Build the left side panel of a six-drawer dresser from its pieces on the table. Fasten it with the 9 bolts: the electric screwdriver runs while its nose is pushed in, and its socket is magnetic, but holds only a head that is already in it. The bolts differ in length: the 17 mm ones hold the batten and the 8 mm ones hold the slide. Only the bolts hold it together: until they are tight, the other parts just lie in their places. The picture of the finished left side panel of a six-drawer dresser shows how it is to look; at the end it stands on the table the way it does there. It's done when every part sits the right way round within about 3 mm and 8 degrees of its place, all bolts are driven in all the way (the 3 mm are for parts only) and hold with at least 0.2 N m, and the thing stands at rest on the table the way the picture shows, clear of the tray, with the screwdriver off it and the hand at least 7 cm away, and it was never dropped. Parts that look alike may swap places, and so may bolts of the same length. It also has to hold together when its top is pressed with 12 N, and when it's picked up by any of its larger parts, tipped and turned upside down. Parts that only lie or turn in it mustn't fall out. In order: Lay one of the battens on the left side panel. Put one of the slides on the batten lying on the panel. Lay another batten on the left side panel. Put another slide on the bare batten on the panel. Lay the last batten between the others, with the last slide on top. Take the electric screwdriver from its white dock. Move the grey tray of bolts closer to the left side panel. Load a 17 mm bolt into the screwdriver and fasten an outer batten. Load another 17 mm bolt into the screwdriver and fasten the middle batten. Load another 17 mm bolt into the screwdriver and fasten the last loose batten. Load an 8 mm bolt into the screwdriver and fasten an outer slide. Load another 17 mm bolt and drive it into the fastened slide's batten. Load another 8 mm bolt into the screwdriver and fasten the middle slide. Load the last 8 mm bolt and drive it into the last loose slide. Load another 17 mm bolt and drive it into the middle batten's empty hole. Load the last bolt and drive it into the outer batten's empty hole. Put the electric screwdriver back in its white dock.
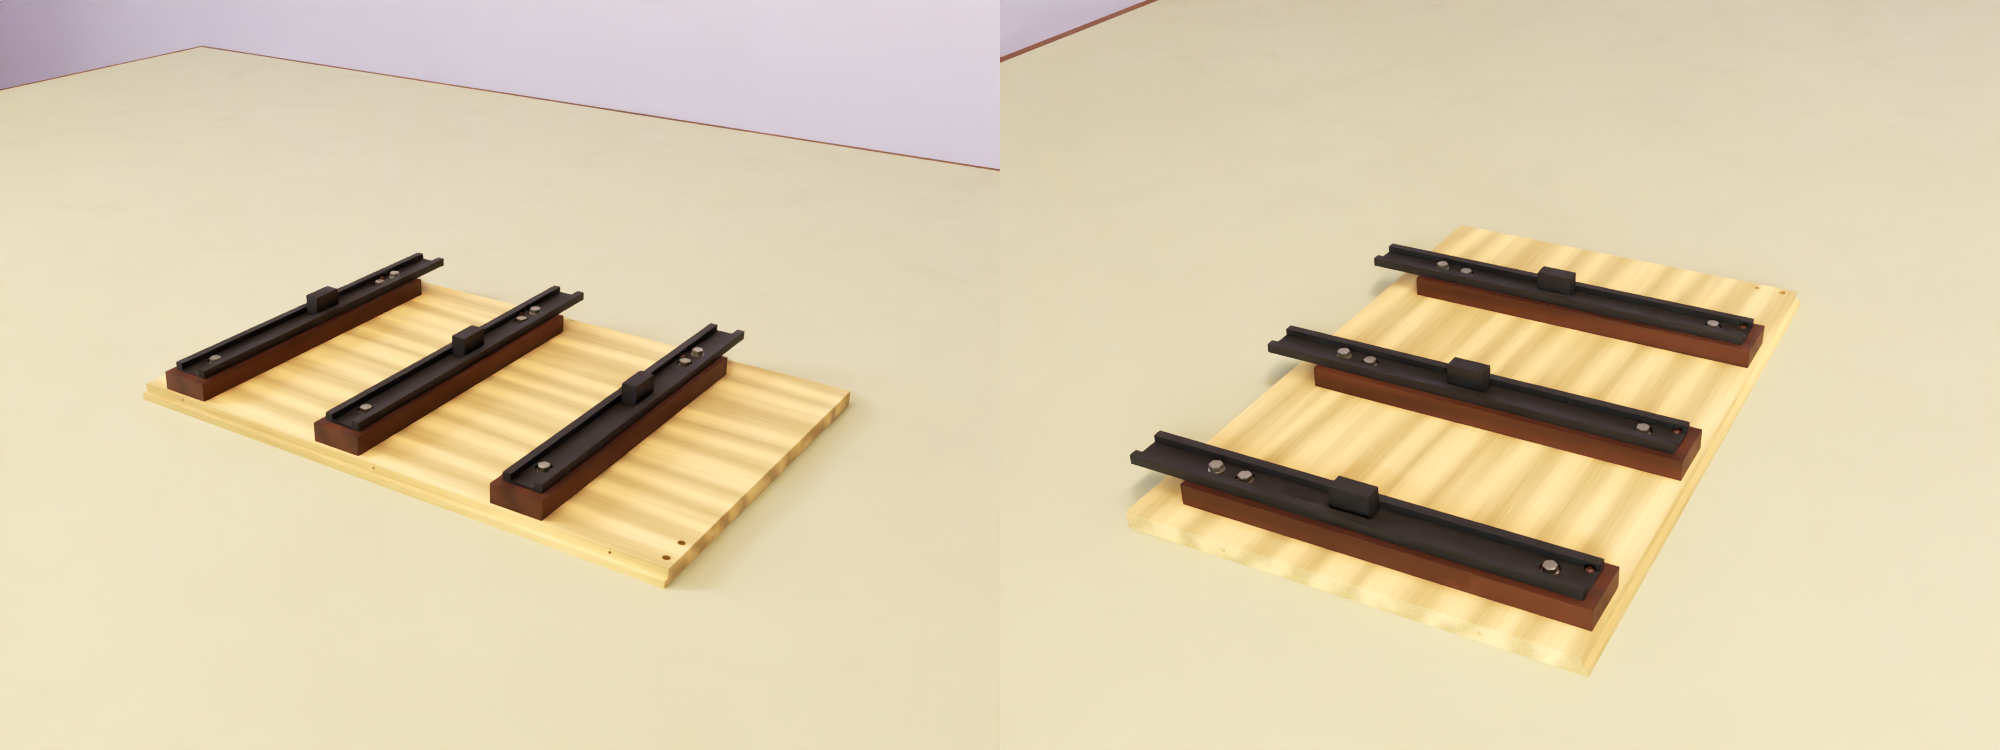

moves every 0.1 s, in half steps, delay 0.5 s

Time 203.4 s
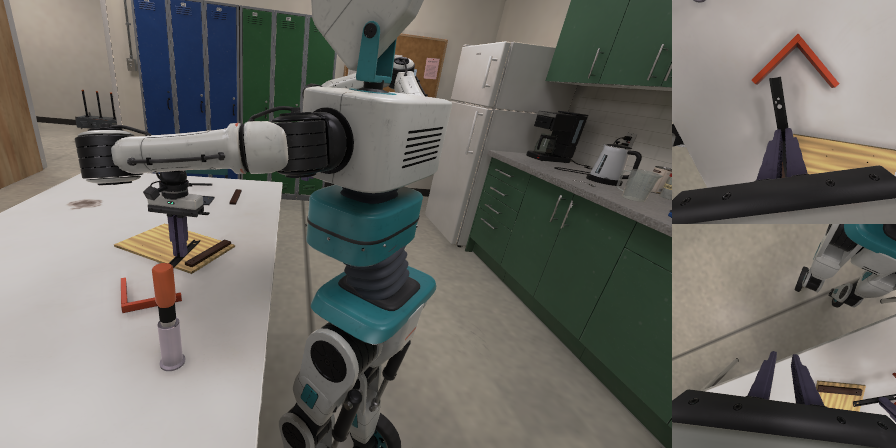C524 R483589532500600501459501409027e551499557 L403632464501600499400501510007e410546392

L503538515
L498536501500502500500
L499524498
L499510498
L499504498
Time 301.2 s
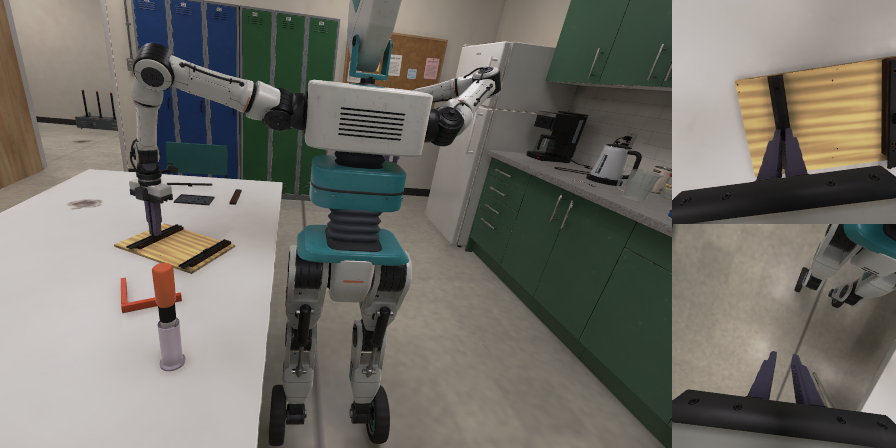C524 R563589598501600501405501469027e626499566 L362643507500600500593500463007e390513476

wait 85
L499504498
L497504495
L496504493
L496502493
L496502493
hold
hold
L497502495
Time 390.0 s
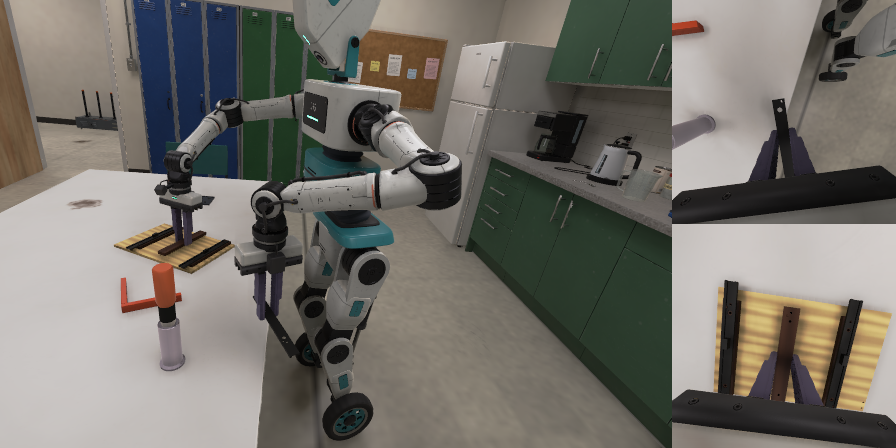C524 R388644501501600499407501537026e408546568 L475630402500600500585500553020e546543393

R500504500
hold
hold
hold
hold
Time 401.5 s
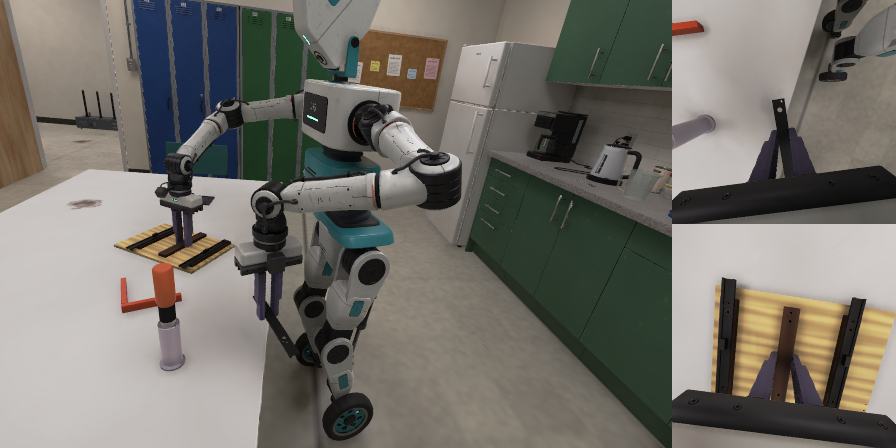C524 R388646501500600499407501537026e408547567 L475630402500600500585500553020e546543393

R501488502 L490496514503504505500
R500470500 L478494529505506511500
R500452500499500498503 L468494543508508516500
R499442503501504494500 L461494553513512520500
R500438507504510492495 L456492560515514523500
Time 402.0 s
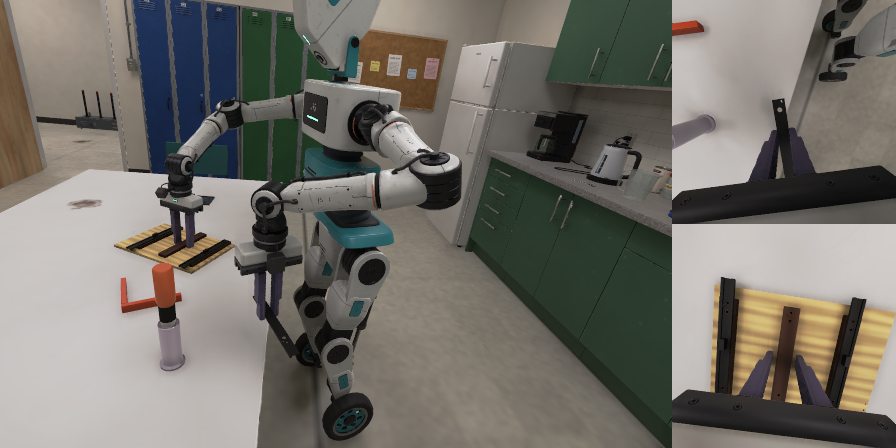C524 R388646502500600500407500537041e408547567 L474630402500600501585500553020e546543393

R506452516506522484500 L454488561515514526500
R512470526509534474488 L453484563515516526500
R514482532511540469500 L454486564517516525500
R514484532511542466490 L452490565518514524500
R512486533510544465500 L453486567518514524500
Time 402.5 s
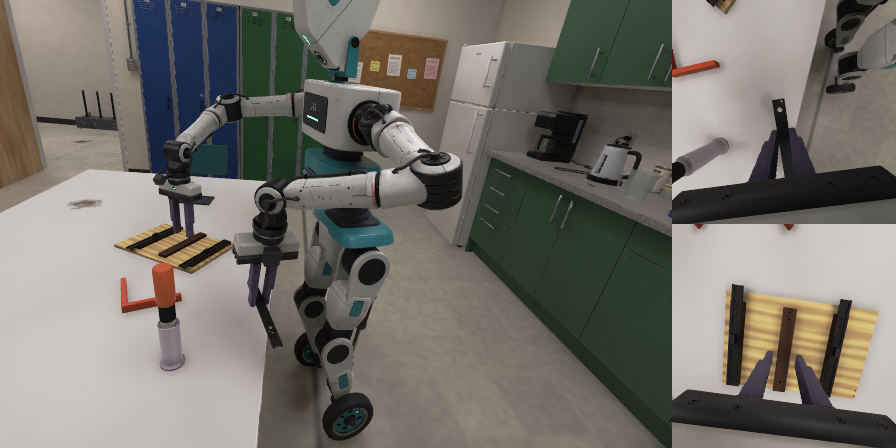C524 R388633502503600501408502540044e407541570 L465628414484598511589509545020e547543393

R511486531508544466500 L456482568517514522500
R512486528503544465500 L458482566519514521500
R513484527500544464500 L458484564520514523500
R513482527497544463500 L460484563520516523500
R510482527494542466500 L461484564520516520500
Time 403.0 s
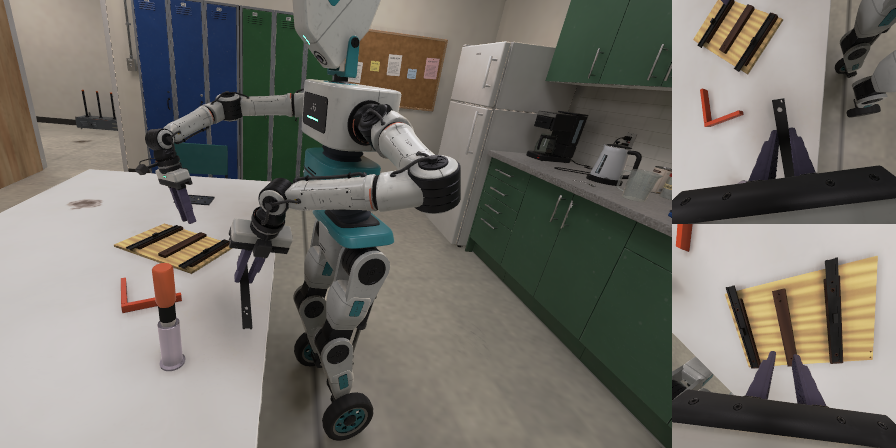C524 R391628509528596504429519568030e407541570 L453625430466590527590523536020e546544393

R509482525492542467500 L459484565520514520500e472528504
R509482521488544467500 L459482561522514519500
R509480521483544468500 L461480560522514519500
R504480521482544469500 L463482563524514518500
R502478521480544470500 L461480564524514518500
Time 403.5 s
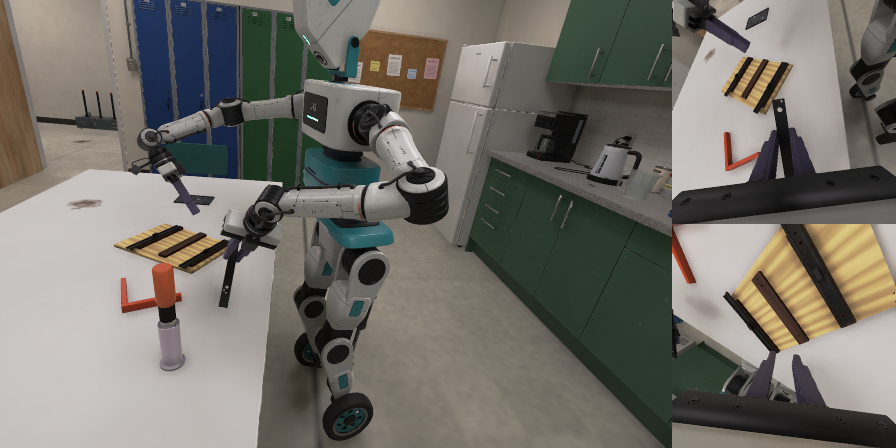C524 R394623517557581486472535589030e407547576 L442621448454575548589536528020e542550394

R500478522478544471500 L462480566523514516500
R497480521473544474500 L464482565523514516500
R494480521471544478500 L463480563524514518500
R493480522470544479500 L462482562524514515500
R493480522468544481500 L462484562525514512500
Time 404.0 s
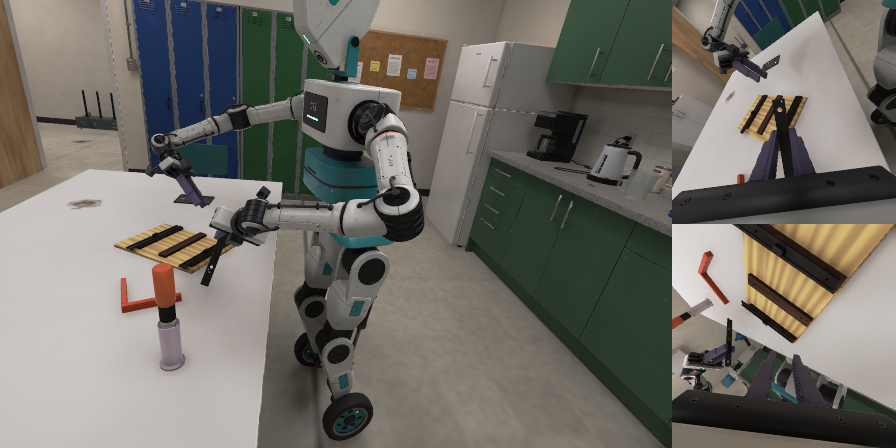C524 R395618523565557450523548585030e410553594 L430616465451554568585546525020e534560396

R494482516472538483500 L462484562525514512500
R498484504477532487500 L463484560528514513500e443548555
R504490478484522491500e520506523 L465484559527514511500
R510498457492510496500 L464482558527514511500
R514504445 L468480553524512511500
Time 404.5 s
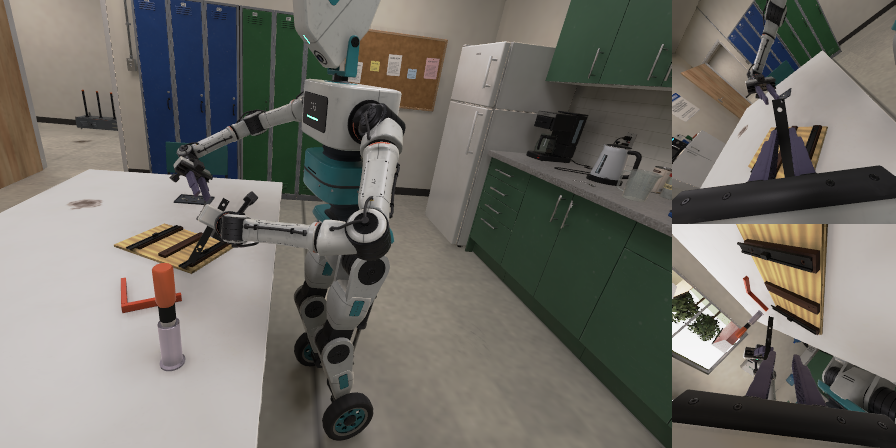C524 R394612530543523413567557548030e424561620 L418611484456526586581553525020e520580408

R519508442 L475484545520510508500
R518506452500500500500 L482488534513508506500
R511504469 L488492522509504503500
R506500484 L493496512506502501500
L499498506
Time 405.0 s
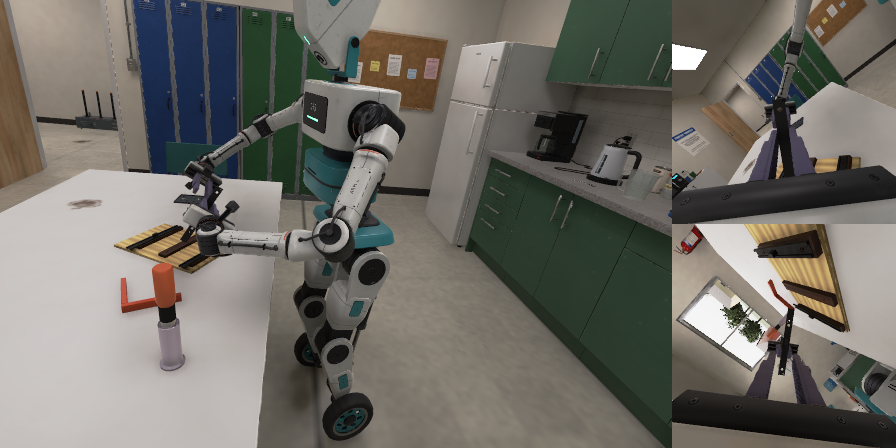C524 R395610524528509405578556528030e429563625 L409606499466501594579555528020e507590421

R500500500
hold
L500502500501500502500
hold
hold
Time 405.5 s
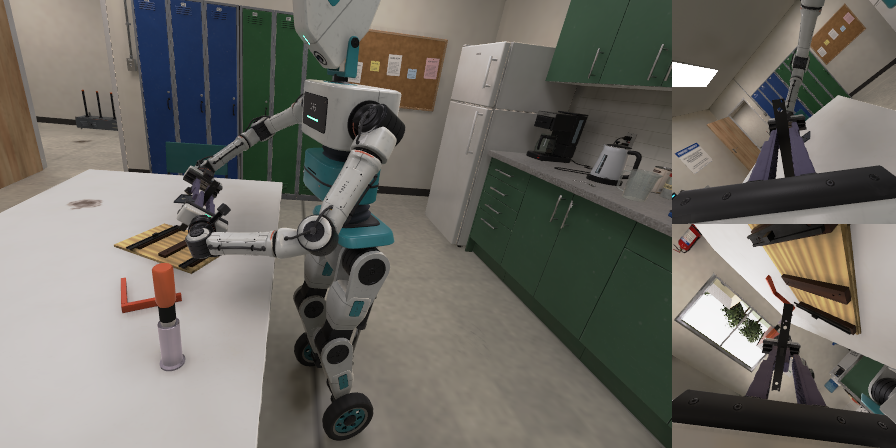C524 R398611515528509405578556528030e428566622 L406604505471490595578555529020e497593432

hold
hold
hold
hold
hold
